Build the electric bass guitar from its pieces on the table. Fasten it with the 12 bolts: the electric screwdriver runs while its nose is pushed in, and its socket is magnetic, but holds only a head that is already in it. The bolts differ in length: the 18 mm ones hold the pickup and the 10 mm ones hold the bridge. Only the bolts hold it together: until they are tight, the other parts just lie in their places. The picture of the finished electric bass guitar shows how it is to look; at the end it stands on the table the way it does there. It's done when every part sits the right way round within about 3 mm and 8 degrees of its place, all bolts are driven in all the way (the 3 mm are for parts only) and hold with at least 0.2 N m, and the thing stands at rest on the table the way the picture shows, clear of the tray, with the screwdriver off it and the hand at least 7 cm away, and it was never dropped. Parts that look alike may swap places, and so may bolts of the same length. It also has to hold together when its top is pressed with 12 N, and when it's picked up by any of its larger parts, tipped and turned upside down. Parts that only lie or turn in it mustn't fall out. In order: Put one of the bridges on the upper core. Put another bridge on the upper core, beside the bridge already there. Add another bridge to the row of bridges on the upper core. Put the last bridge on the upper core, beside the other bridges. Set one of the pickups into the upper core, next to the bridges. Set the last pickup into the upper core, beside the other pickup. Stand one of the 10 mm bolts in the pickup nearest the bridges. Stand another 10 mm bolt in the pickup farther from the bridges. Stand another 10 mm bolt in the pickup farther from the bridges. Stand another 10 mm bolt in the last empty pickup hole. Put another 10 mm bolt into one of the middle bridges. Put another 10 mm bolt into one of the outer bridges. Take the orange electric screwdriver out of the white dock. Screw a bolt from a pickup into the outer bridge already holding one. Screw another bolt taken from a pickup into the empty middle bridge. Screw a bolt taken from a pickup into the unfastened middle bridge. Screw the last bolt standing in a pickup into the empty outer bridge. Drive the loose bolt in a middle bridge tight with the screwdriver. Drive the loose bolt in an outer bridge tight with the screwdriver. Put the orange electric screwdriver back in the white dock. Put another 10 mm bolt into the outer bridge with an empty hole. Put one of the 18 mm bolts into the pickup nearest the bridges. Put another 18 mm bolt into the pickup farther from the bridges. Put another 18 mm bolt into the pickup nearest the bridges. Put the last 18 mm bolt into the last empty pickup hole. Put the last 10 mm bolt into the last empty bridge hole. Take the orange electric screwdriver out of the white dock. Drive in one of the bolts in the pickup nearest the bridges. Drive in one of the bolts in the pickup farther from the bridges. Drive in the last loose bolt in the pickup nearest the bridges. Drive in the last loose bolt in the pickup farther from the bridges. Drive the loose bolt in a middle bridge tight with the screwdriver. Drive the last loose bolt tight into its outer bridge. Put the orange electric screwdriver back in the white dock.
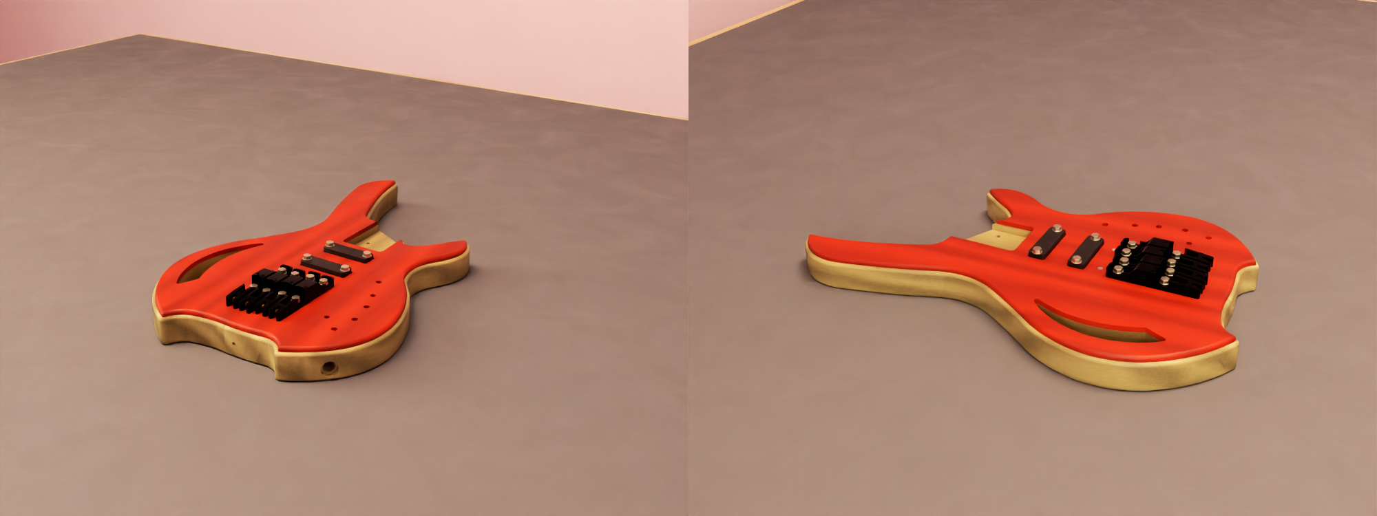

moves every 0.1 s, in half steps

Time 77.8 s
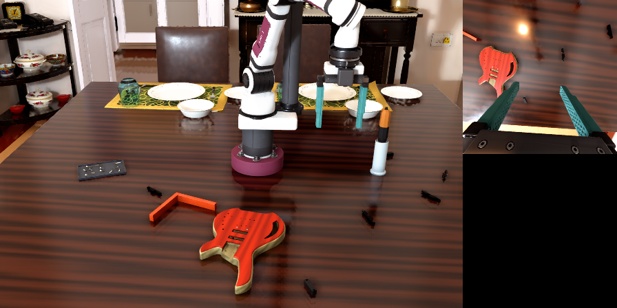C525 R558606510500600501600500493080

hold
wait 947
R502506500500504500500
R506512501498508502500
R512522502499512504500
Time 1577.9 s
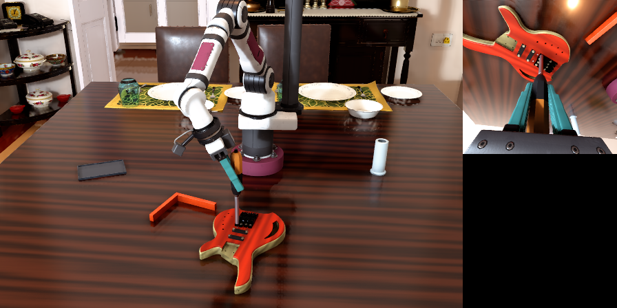C525 R501643508542590506489499599027

hold
hold
hold
hold
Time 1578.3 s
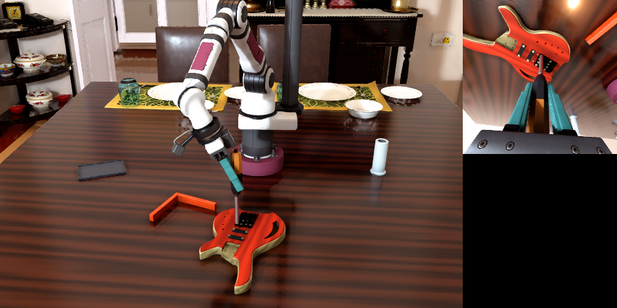C525 R501643508543590506489499599027

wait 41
R502510500
R502506500
R502500500
R502498502500496500500
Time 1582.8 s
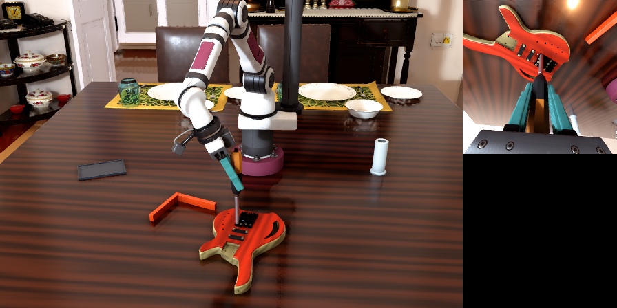C525 R501643508542590506489499599027

R500498502500494498500
R500498500500496498500
R502496500
R502492500
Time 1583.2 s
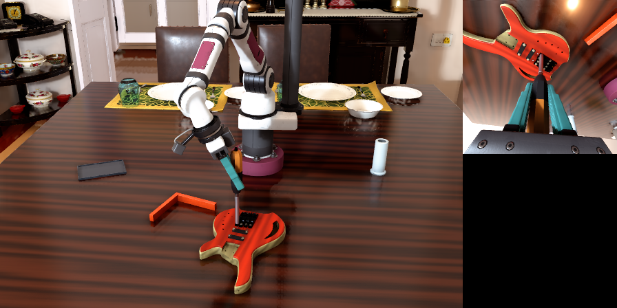C525 R501642508542590507486499599027

R500486500
R498482500
R500484500500504500500
R500486500
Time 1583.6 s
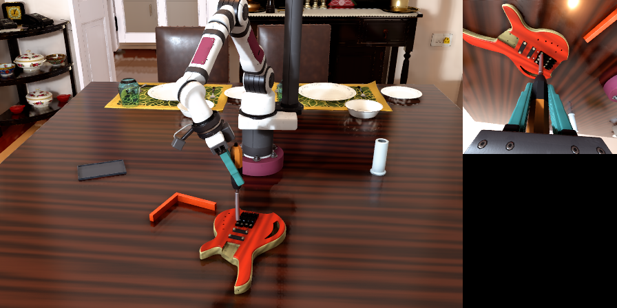C525 R502639508543590506488499599027

R500492500500504500500
R500496500
hold
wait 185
R500492500
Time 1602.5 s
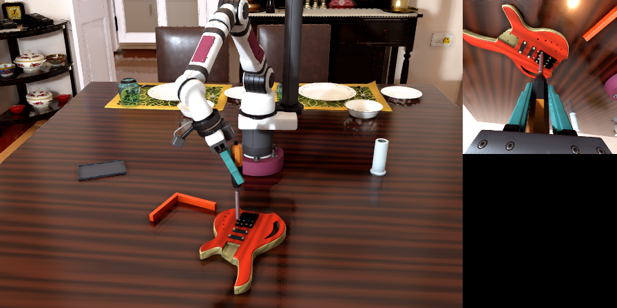C525 R502638508543590506489499599027

R500482502
R505468503500498500500
R509454507500496500500
R522442513500492500500
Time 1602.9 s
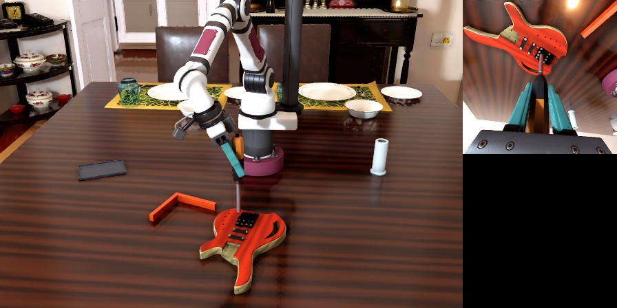C525 R503632509542590506488499599027

R538436525500486500500
R558440538500480500500
R572450550502476500500
R579460555502474500500
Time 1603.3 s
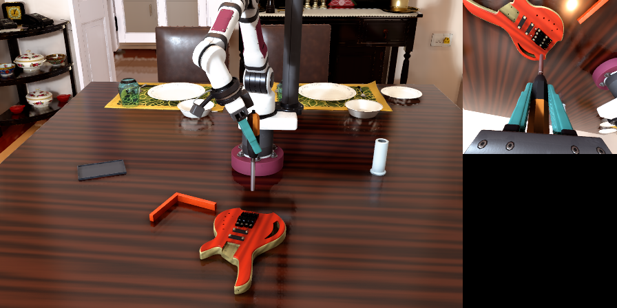C525 R513620517540591511475500597027

R581470559502472500500
R583482561502470500500
R585488561504468497500
R585492561504468497500
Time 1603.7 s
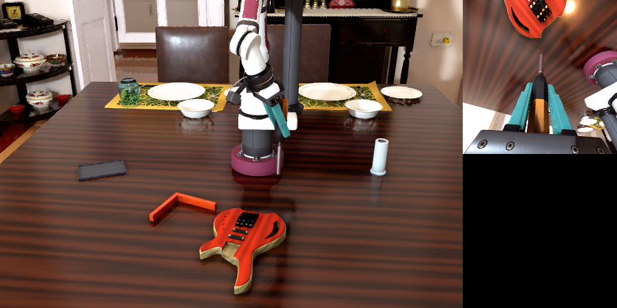C525 R531616529536591519456498590027

R587496560504468499500
R587498560504468499500
R585498561504468497500
R582498563504468497500
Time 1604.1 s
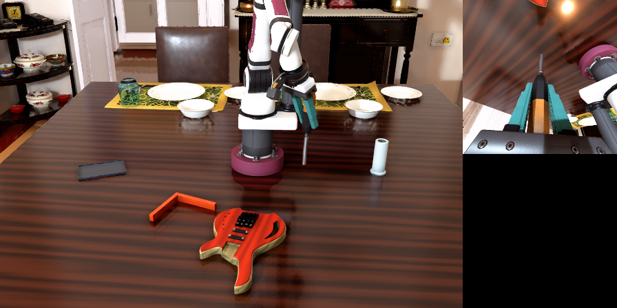C525 R548616542530591529436497577027

R582500565504468497500
R582498565502468498500
R582498567502468498500
R580500567502470498500
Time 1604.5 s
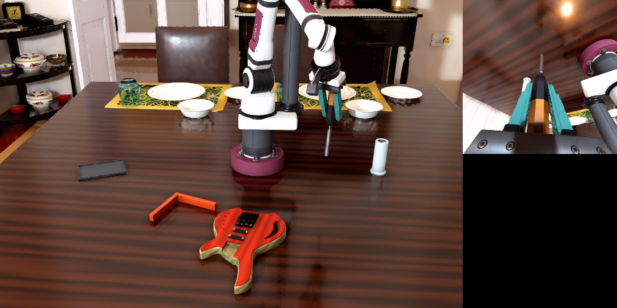C525 R565616555522591536420496560027

R580500567503470495500
R580498567503470495500
R581498569501470496500
R579500570501470496500
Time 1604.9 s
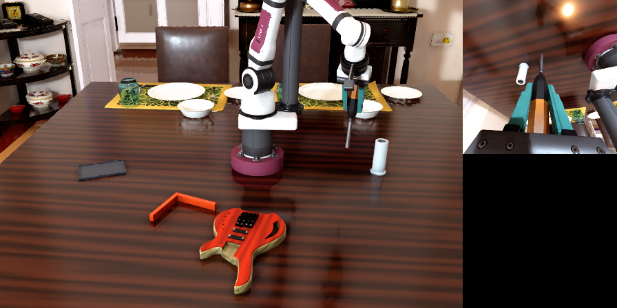C525 R582616570514591540409496541027

R580502567502470498500
R580504565501470496500
R580506565501470496500
R576506564499472496500
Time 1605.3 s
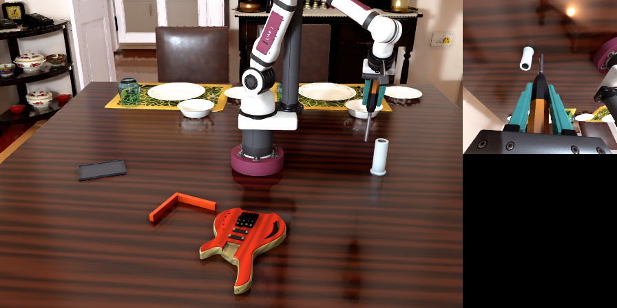C525 R598617583505590542402497519027

R571508561499476496500
R558516550501480494500
R537530535501486496500
R521540519
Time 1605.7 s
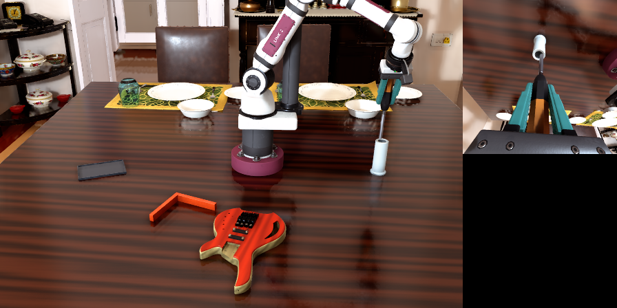C525 R609621594500591542400499504027

R509542507
R502534502
R500524500
R500514498
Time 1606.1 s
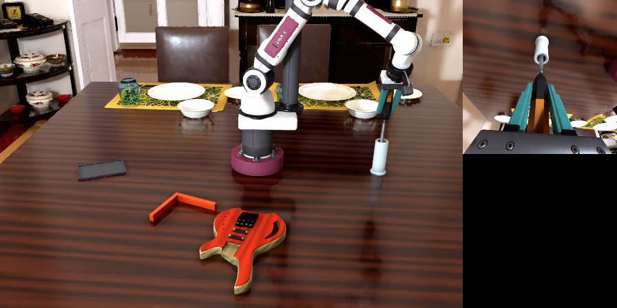C525 R611628595501590543400499504027

hold
hold
hold
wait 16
R502504500
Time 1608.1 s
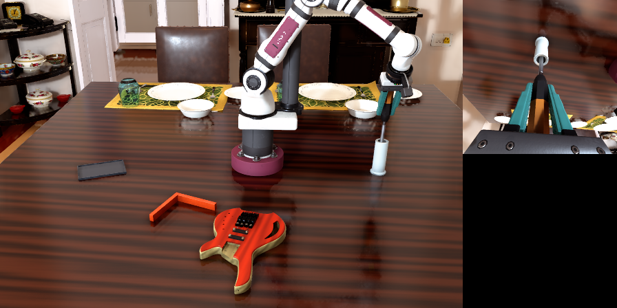C525 R611629594501591542400499504027

R502512500
R500524500
R498532500
R500536500
